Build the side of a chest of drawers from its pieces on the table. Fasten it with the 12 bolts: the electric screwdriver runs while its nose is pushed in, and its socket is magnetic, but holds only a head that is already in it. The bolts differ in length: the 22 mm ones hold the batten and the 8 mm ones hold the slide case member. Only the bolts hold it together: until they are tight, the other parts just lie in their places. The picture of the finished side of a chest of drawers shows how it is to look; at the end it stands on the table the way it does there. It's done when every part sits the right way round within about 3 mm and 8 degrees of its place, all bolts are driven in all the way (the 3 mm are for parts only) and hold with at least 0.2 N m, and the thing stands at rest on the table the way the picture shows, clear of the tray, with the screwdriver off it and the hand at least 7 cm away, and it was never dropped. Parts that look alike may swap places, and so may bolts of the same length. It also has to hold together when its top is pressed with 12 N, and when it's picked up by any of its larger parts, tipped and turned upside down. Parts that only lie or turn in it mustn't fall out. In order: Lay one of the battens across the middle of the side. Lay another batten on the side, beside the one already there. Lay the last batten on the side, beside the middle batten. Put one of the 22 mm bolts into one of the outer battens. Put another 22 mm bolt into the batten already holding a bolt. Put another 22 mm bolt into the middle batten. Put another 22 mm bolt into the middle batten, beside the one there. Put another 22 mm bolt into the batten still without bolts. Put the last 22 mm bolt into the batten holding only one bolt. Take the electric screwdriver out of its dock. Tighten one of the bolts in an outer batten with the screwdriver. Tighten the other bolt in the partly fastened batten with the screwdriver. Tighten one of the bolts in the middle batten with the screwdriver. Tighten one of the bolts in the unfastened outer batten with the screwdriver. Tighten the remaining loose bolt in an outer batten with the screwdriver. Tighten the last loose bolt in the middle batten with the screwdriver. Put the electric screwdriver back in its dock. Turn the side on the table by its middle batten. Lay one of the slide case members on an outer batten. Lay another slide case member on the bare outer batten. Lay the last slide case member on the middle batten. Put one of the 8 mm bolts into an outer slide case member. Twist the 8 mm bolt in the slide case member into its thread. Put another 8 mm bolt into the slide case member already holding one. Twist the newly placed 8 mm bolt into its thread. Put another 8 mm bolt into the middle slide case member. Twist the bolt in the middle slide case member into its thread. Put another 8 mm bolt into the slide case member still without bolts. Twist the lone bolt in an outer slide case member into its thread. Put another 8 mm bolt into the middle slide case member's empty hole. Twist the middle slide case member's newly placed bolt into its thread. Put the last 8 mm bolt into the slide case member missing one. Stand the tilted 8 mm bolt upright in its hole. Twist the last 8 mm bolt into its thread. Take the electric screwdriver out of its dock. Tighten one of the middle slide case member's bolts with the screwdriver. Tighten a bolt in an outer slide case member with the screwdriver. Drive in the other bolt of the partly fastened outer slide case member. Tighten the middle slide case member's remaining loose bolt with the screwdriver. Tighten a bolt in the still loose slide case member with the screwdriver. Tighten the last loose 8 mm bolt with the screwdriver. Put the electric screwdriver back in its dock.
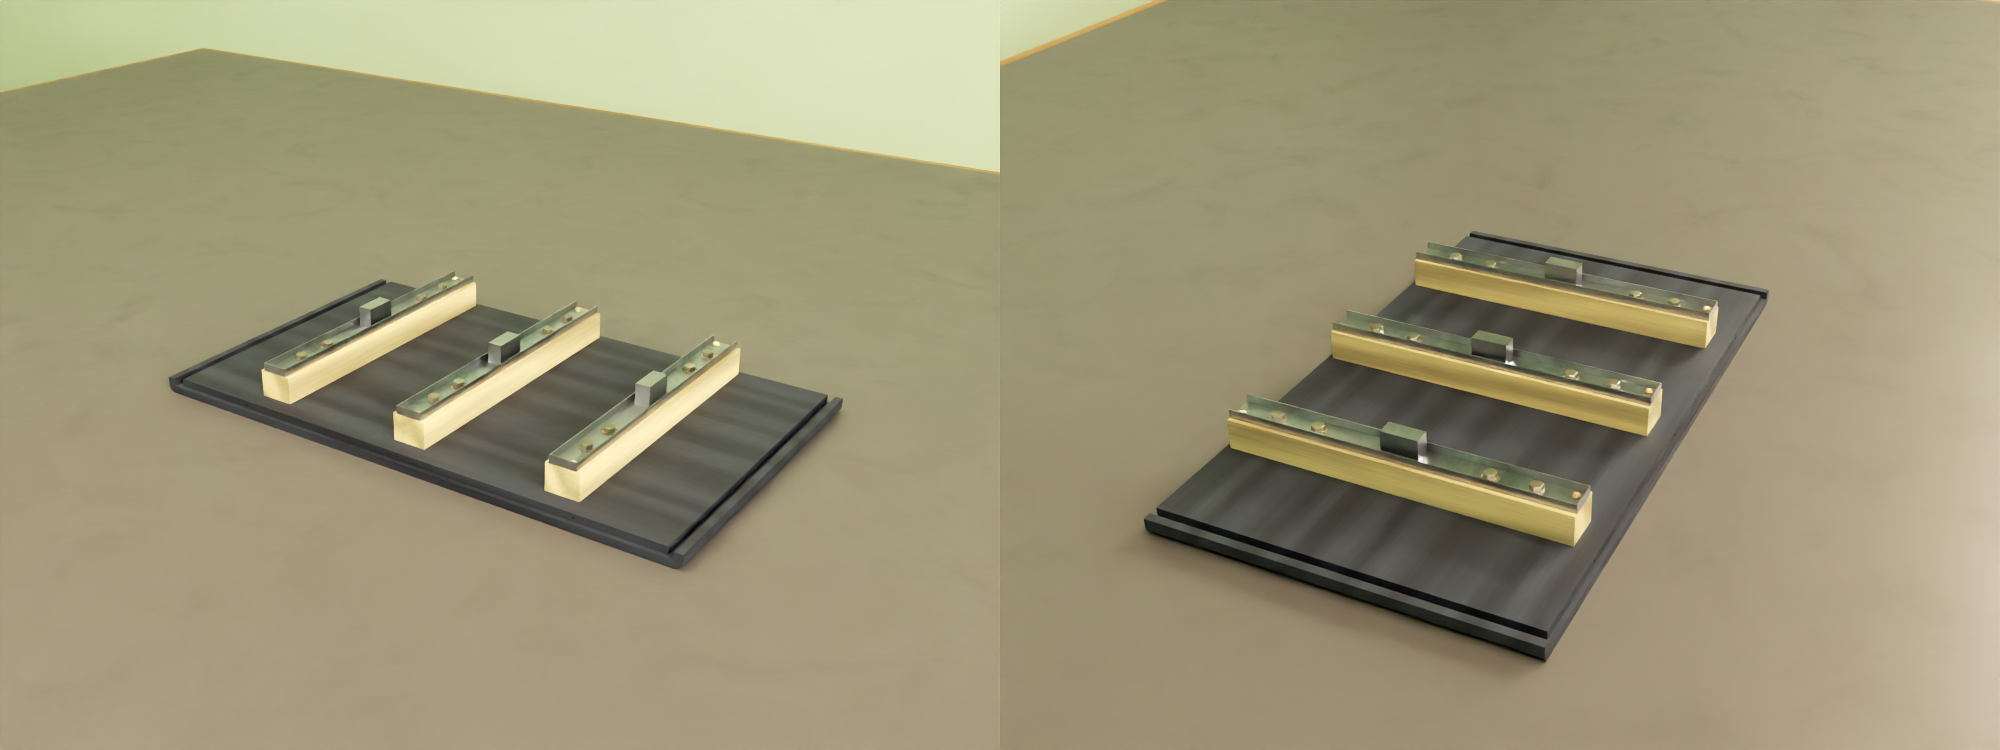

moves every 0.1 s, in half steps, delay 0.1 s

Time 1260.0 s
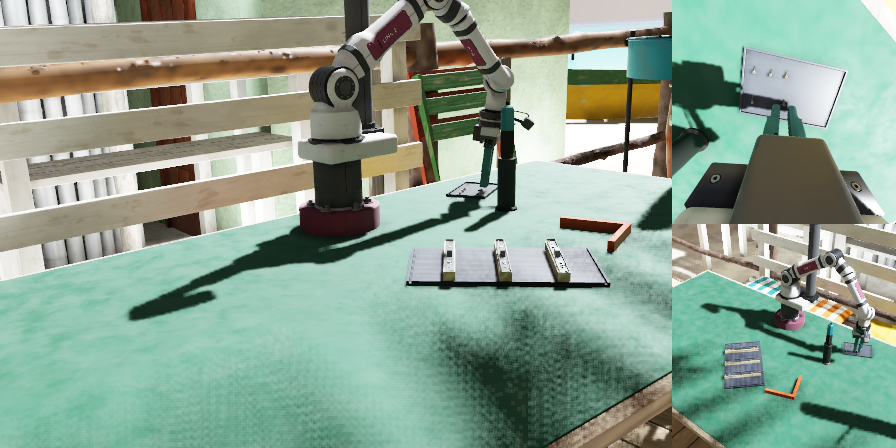C515 R586595672488599505536500593011

hold
hold
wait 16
R500504498
R500508498500502500500
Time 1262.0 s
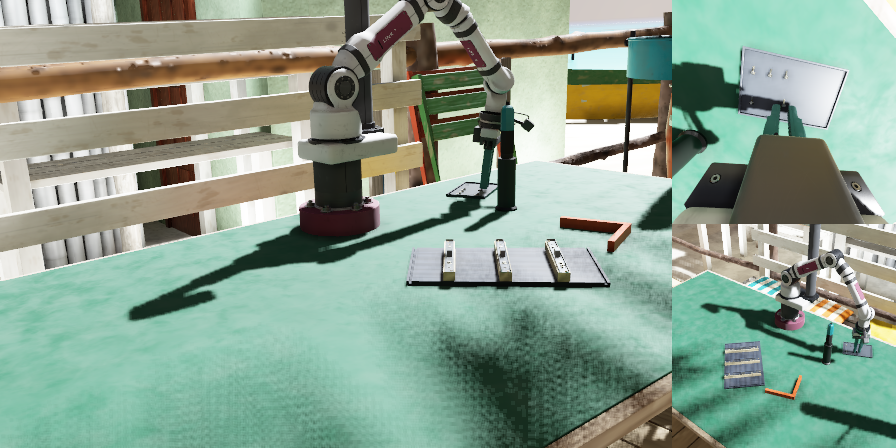C515 R587595672488599505536500593011

R500510500
R500510500
R500508500
hold
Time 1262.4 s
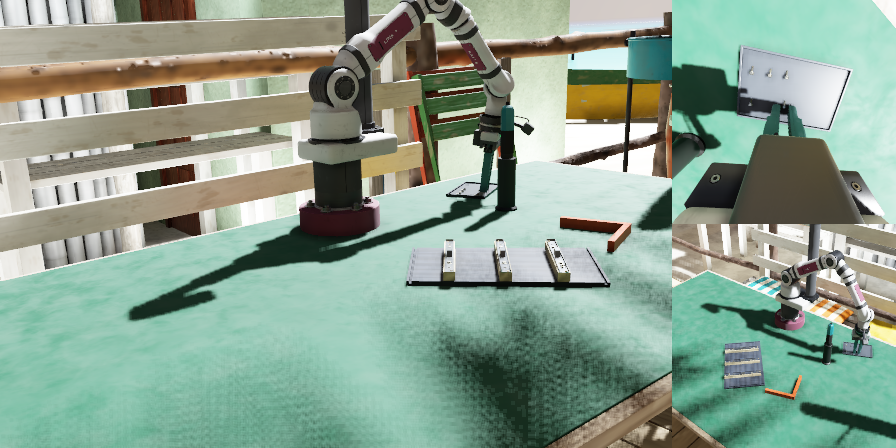C515 R586597672488599505537500593011

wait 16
R500504500500500500489
hold
hold
hold
hold
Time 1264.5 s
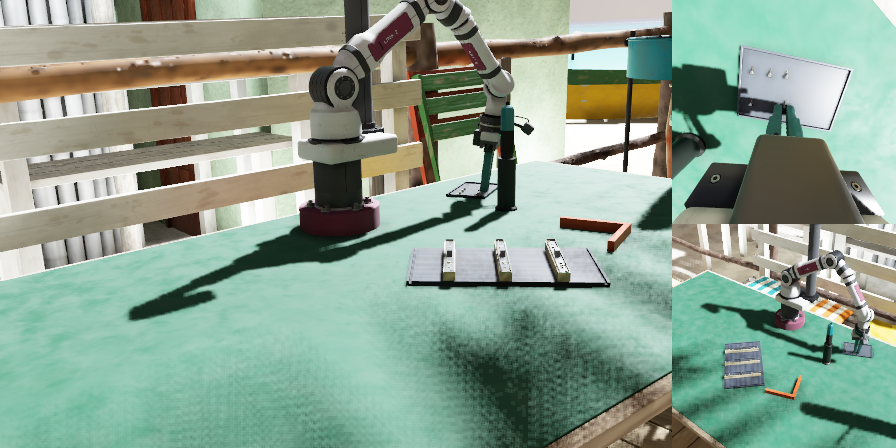C515 R586597672488599505537500593006

hold
hold
hold
hold
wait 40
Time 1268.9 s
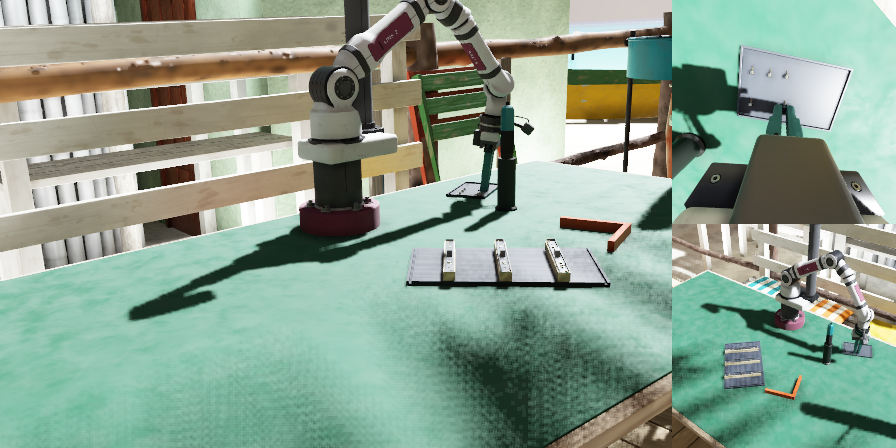C515 R586597672488599505537500593006

hold
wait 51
R500494500
R500480502
R498466516
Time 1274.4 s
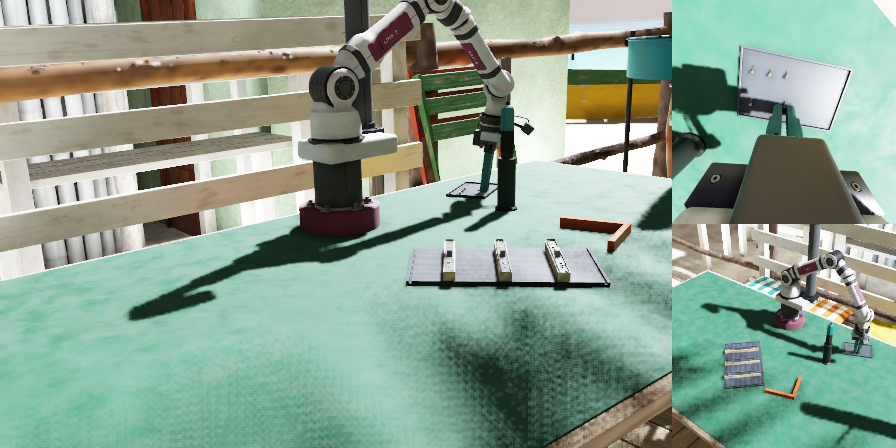C515 R586597672488599505537500593006

R492460537500502500500
R496454537502512500500
R504450522508528501500
R515440494512546503500
